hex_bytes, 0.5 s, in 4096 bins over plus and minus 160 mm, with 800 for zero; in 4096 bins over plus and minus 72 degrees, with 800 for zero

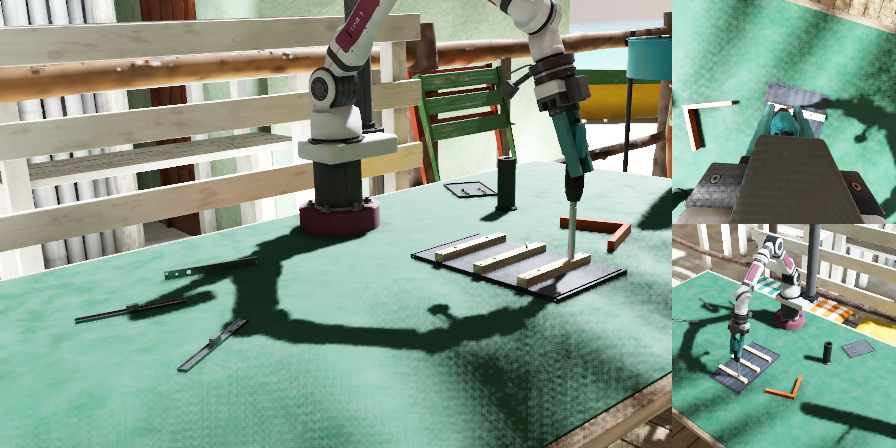R 370 220 1079, 23 94 -24, -70 -1 -71, 27. Camera 396, -1 26 96, 100 5 0

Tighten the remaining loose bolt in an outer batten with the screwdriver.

7FF80B80C800800800FFF
